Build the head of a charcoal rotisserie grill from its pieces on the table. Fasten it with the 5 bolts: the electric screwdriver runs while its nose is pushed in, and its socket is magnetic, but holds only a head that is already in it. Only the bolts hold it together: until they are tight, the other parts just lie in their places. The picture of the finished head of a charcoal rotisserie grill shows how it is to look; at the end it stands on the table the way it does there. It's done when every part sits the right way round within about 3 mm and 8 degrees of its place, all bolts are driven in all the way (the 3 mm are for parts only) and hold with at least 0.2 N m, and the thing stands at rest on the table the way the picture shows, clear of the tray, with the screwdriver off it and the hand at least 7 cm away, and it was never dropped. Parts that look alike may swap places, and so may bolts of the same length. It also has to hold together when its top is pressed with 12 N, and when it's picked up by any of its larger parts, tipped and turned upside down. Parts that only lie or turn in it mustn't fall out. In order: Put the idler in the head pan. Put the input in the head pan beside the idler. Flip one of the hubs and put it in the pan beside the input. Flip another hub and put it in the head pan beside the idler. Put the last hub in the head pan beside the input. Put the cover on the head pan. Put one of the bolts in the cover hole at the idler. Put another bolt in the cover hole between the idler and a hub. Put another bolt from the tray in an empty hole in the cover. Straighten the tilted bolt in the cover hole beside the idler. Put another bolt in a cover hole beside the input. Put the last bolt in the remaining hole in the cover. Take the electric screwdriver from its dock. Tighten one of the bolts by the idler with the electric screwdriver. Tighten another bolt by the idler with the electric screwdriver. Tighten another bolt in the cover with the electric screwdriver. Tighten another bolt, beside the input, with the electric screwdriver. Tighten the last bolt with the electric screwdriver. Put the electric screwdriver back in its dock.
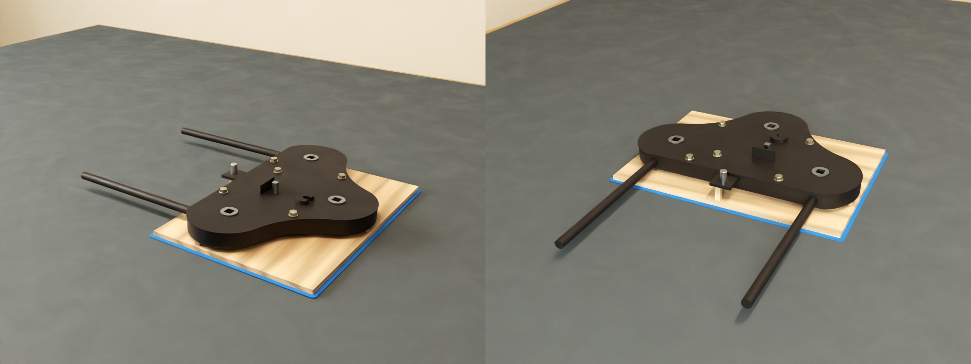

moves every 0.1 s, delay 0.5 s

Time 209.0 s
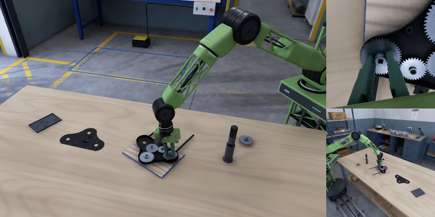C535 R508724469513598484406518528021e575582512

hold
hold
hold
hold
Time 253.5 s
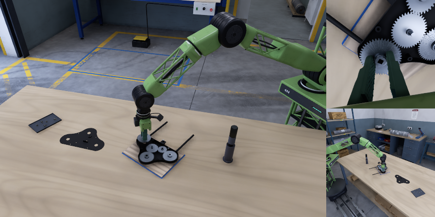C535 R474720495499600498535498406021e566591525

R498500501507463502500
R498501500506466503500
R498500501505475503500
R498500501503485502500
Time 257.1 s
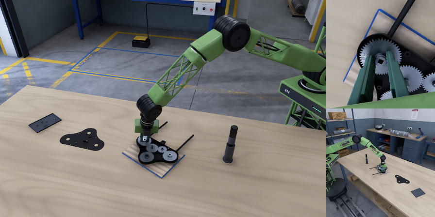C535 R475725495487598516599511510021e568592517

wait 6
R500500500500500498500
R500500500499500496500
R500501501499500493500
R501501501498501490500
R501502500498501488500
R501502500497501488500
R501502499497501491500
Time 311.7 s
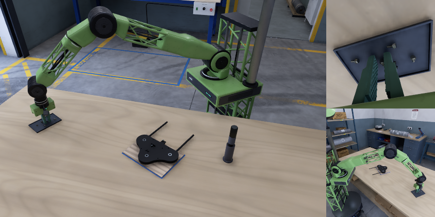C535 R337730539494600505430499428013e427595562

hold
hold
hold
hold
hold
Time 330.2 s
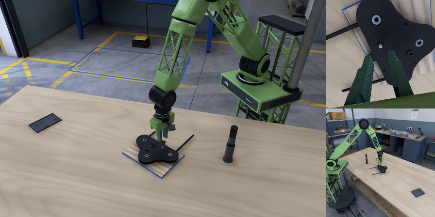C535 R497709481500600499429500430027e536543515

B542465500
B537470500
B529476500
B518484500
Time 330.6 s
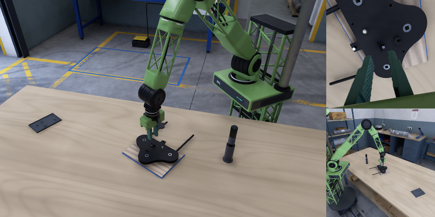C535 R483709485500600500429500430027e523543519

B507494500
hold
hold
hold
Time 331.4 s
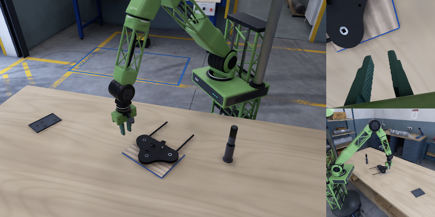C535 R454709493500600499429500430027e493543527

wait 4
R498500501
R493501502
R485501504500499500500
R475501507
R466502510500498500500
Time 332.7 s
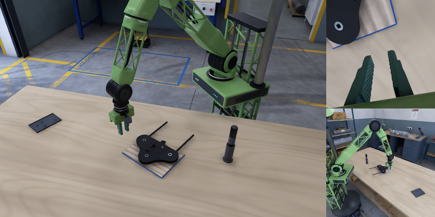C535 R449710494500600500429500429027e492544528

R452502514500497501500
R453502513500497501500
R453503513501498501500
R453504514501498501500
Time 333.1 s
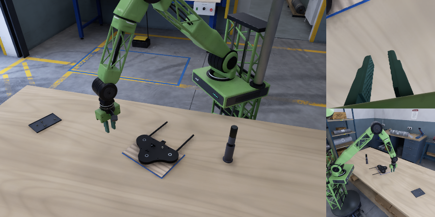C535 R428711501499600500432500427027e479550535

R452503514500497502500
R452503513500497502500
R453504513501498501500
R452504513501498501500
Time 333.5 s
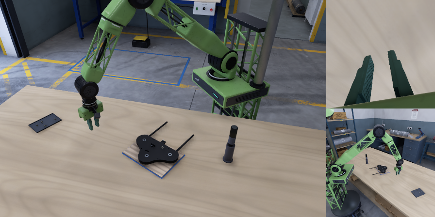C535 R410712506499600501435500424027e471555539

R451504514500497502500
R450504515500497502500
R451504514501497501500
R452504513501498501500
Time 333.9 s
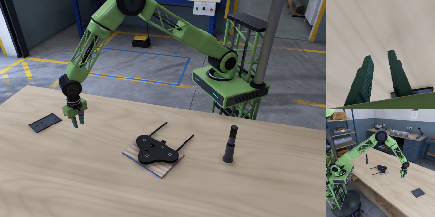C535 R388713512498600501438500422027e461564545

R453504513501498502500
R453504514500497502500
R452505513500497502500
R455507512501498502500
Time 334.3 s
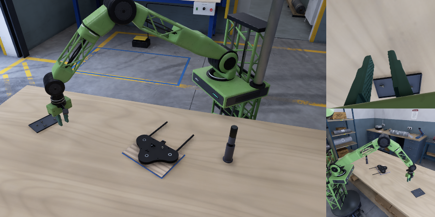C535 R364715520497600502442500419027e448578551

R461511511501498502500
R469514509
R478515506500498501500
R486514504
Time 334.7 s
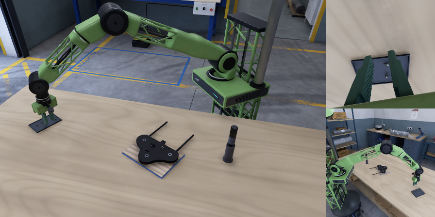C535 R343717526495600503445499417027e439593556

R494510502
R498506501500500501500
hold
hold
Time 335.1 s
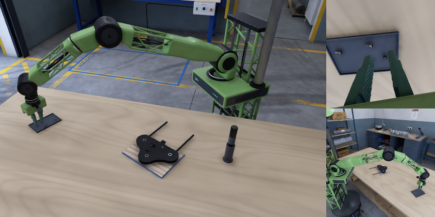C535 R330722530494600504447500415027e433605558

hold
hold
hold
hold
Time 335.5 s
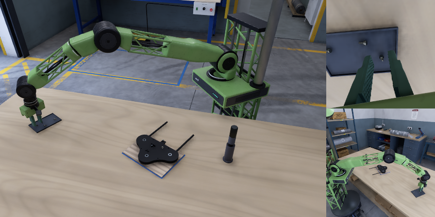C535 R327725531493600504448499415027e431611559

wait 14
R500500500500500500486
R500501500
R500504500500501500500
R500508500500503500500
R499511500500504500500
R499510500500503500500
R500508501
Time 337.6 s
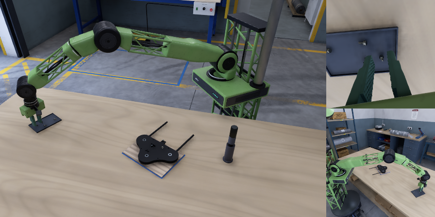C535 R327725531492600504448499415016e431611559

R500505501500501500500
R500503500
R500502500
R500502500500500500487
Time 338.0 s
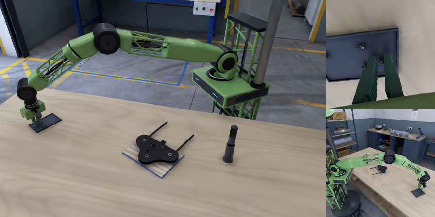C535 R327729531493600504444499417013e430613558

hold
hold
hold
hold
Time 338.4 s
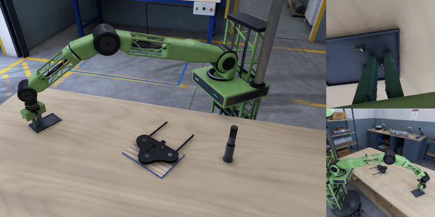C535 R327731531493600504443499418013e429615558

hold
hold
hold
hold
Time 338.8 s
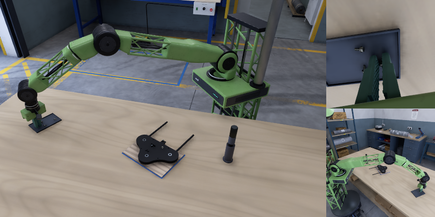C535 R327731531493600504443499418008e429615558

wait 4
R500500500
R500497500
R500490500
R500482500
R500478499
R500477499
R500479500
R500484501
R500493500
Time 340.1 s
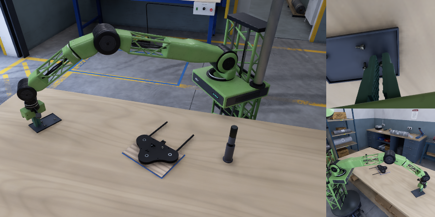C535 R327727531493600504443499418008e430612559

R500498500
hold
hold
hold
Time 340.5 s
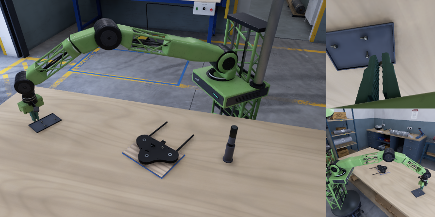C535 R327718531493600504443499418008e432607559

hold
B499501500
B495504500
B488510500
B481516500
B475521500
B469526500
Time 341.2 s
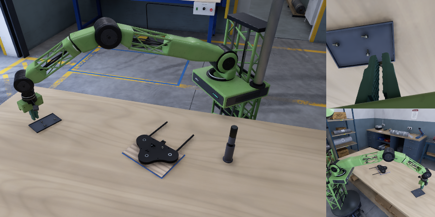C535 R327717531493600504443499418008e432606559

B463530500
B459534500
B455538499
B452540499
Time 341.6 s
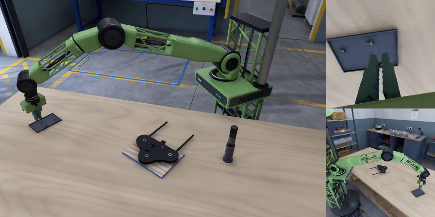C535 R335717529493600504443499418008e442606556

B449542500
B448543500
B447543500
B447543500
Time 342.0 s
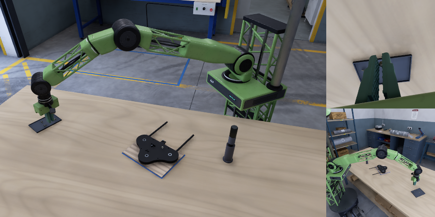C535 R356717523493600504443499418008e464606550

B449543500
B451540500
B454537500
B459535499
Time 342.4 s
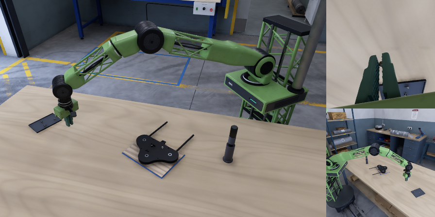C535 R380717516493600504443499418008e485606544

B463531500
B467526500
B473522500
B480517500
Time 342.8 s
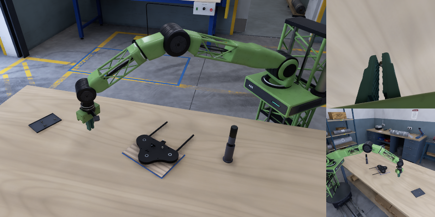C535 R412717508493600504443499418008e520606535

B487511500
B493506500
hold
hold
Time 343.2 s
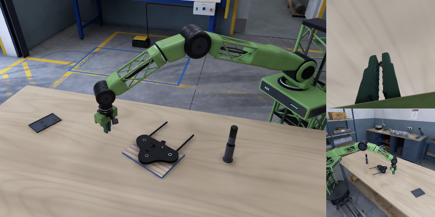C535 R430717503493600504443499418008e535606531

hold
hold
hold
hold
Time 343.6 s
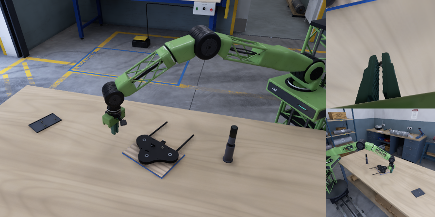C535 R438717501493600504443499418008e543606529

hold
hold
hold
hold
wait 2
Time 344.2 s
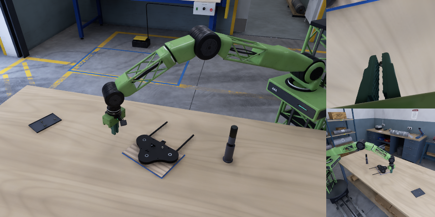C535 R438717501493600504443499418008e543606529

R503500499500497500500
R507500498500493499500
R513499495499487498500
R518499494499481496500
R525499493498474495500
R530500492498470493500
R532499491499469492500
R533499490500468490500
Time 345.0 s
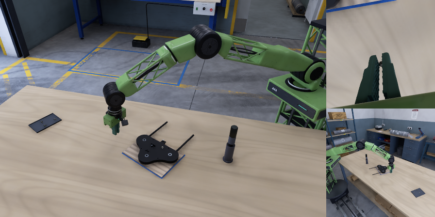C535 R440717500493600504447499415008e544605529

R533499492502468489500
R532498493503468489500
R532497494504468488500
R531498495506469488500
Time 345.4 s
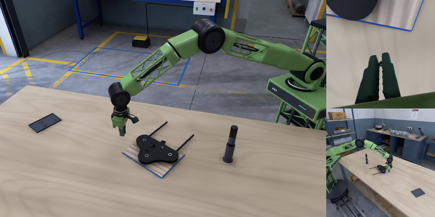C535 R450717497499600500482500402008e547598528

R530498495508469489500
R530497496510468489500
R529497497512469490500
R527497497514470491500
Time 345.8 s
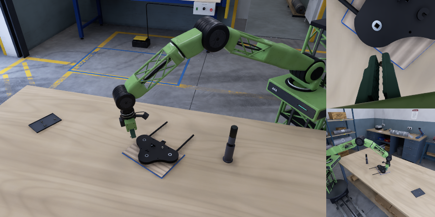C535 R464717493513599505531500405008e550595523

R526497496515470493500
R524497496515470494500
R523496497516470496500
R521496497517470498500
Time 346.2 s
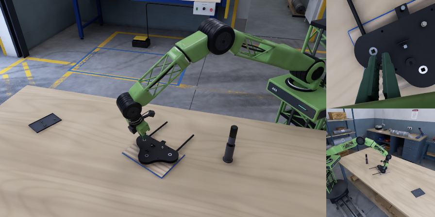C535 R478716491523594524572500430008e553595514

R520495496518470500500
R518495495518471502500
R516497494518471504500
R512501494517472505500
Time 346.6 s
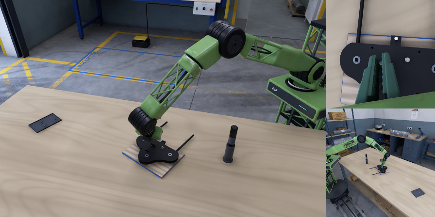C535 R489715489516584552595501470008e561592501

R507504494514476506500
R503505495511480506500
R501505497508486504500
R499505498505492502500
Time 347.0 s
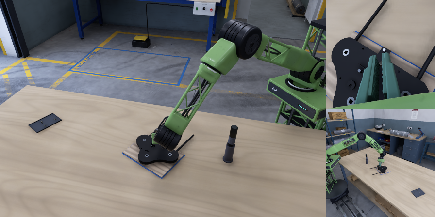C535 R499713488484565574598501520008e575586485

R499503499502496501500
hold
hold
hold
